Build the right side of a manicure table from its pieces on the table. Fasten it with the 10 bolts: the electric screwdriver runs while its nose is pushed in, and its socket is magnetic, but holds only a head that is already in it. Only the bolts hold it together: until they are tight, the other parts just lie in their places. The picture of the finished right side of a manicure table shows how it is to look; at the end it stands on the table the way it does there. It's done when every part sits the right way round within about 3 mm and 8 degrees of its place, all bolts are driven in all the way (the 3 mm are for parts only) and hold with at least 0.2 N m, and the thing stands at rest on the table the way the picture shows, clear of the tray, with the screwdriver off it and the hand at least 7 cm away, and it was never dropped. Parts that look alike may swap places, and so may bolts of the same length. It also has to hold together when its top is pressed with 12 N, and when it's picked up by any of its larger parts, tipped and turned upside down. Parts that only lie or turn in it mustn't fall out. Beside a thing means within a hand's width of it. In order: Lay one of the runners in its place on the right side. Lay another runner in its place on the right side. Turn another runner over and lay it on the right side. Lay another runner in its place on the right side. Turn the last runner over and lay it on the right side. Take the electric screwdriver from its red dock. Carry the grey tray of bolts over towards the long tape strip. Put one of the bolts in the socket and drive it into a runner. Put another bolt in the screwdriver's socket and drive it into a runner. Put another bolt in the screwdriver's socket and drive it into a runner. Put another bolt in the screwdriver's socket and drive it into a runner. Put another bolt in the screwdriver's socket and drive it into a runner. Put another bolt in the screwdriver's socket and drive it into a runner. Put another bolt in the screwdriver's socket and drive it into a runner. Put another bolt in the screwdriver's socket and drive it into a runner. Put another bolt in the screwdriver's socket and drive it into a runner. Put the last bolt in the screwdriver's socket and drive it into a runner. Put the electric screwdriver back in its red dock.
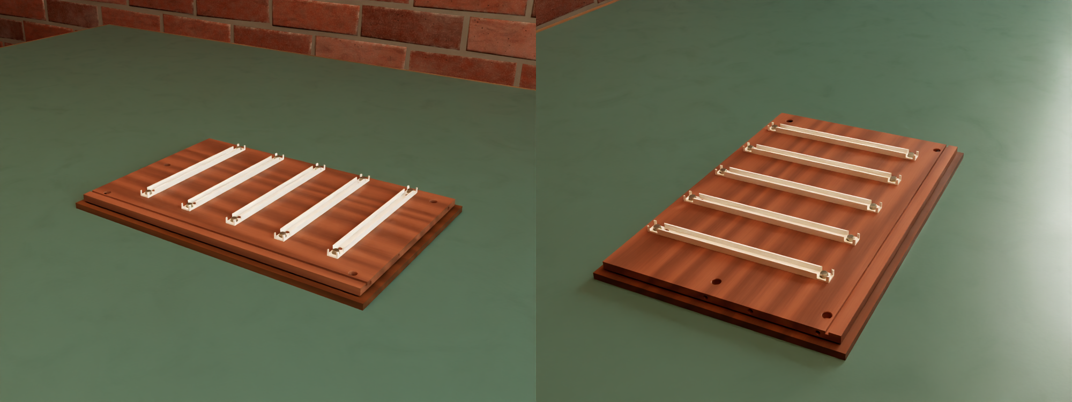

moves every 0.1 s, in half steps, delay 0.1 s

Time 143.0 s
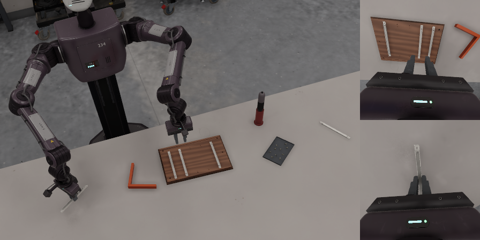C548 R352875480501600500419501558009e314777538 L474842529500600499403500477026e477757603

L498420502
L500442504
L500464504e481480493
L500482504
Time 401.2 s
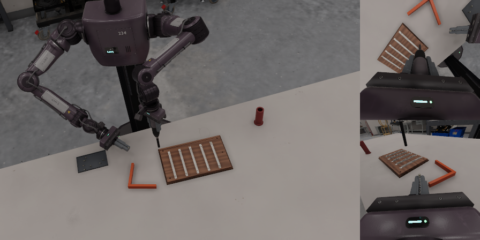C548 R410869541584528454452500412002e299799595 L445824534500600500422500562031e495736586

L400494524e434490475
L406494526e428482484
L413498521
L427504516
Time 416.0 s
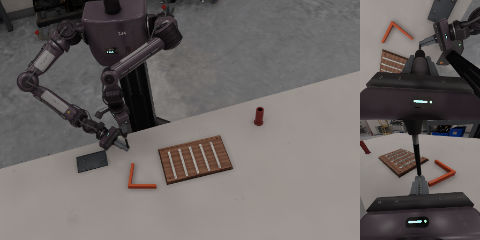C548 R410869541584529454452500412002e299799595 L410832541500600500451500587031e469734579

L502500504500526502500
L502498502500526500500
L502498504500528500500
L502498504500526500500e492492503
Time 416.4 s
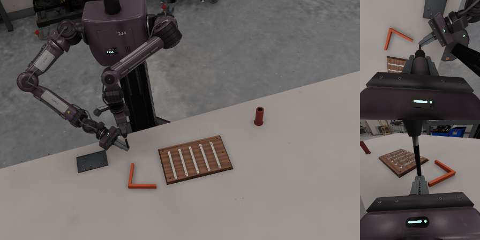C548 R410869541584528454452500412002e299799595 L410832541500600500470500595031e469733579

L502498504500526500500
L502498502500526500500
L502498504500526500500
L502498504500526500500
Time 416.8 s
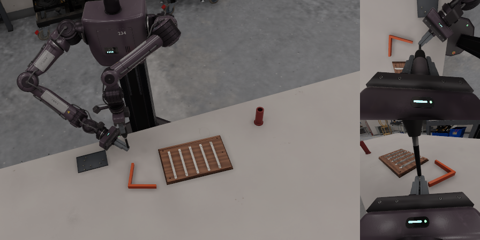C548 R410869541584528454452500412002e299799595 L409832541500600500490500599031e468732580

L502498504500528500500
L502496504500528500500
L502496504500526500500e488492503
L502498502500526500500
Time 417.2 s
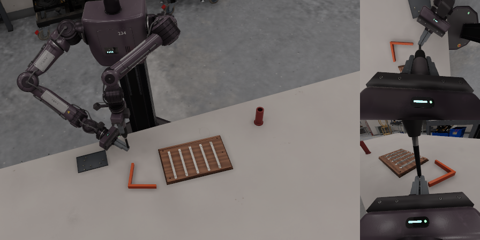C548 R410869541584528454452500412002e299799595 L410832541499600500511501599031e468730581

L502498502500514500500
L502498502500488500500
L502496502500482500500
L502496502500498500500
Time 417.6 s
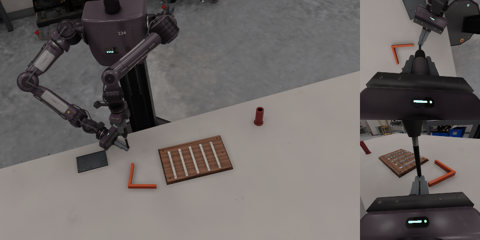C548 R410869541584528454452500412002e299799595 L410832541499600500518500598031e467729581

L502496504500506500500
L502496504500504500500
hold
hold
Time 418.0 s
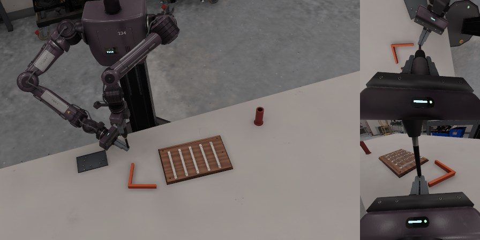C548 R410869541584528454452500412002e299799595 L410832541499600500518501598031e467729581

hold
hold
hold
hold
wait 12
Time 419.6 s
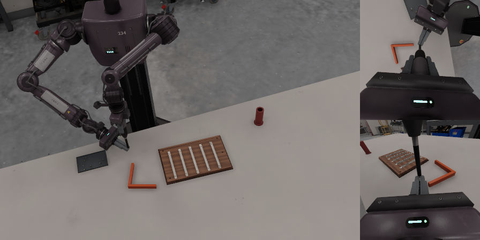C548 R410869541584528454452500412002e299799595 L410832541499600500518500598031e467729581

hold
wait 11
L502498502
R502500502500500500514 L502500502
R502498502500500500513
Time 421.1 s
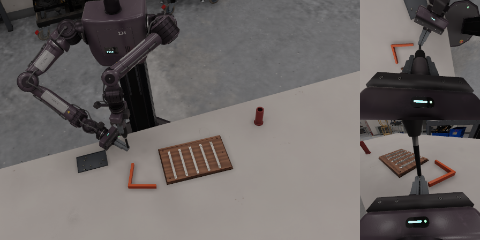C548 R410869541584528454452500412002e299799595 L410832541499600500518500598031e467729581

hold
hold
hold
hold
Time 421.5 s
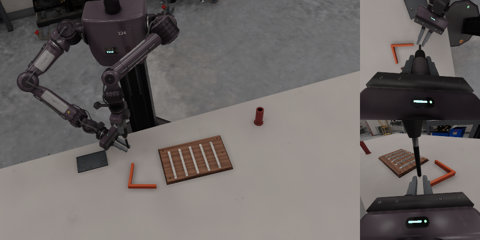C548 R410869541584528454452500412015e299799595 L410832541499600500518500598031e467730581

hold
hold
hold
hold
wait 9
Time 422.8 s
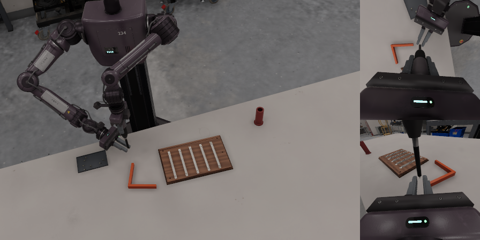C548 R410869541584528454452500412015e299799595 L410832541499600500518500598031e467730581

hold
hold
hold
hold
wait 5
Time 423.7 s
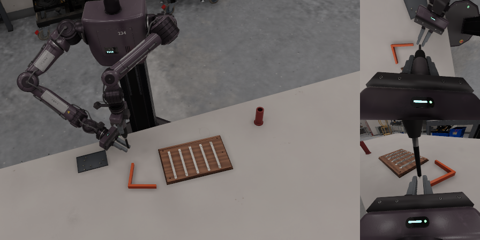C548 R410869541584528454452500412015e299799595 L410832541499600500518500598031e467730581

hold
hold
hold
hold
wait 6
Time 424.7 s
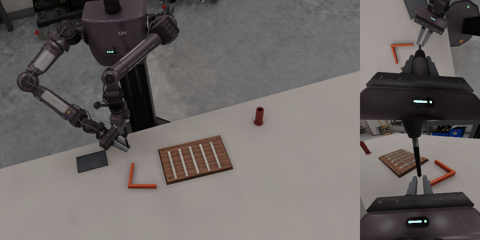C548 R410869541584528454452500412015e299799595 L410832541499600500518500598031e467730581

hold
R498498504
R495498506 L502494502
R487494509
R479490514 L500492504
